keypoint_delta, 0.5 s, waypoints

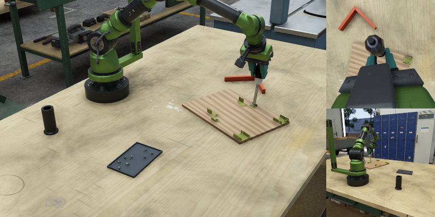R 317 609 1353, 24 90 37, 84 0 -55, 28. Camera 1503, -1 48 88, 100 2 0

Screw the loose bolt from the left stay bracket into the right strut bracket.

R499505499524500485478500515
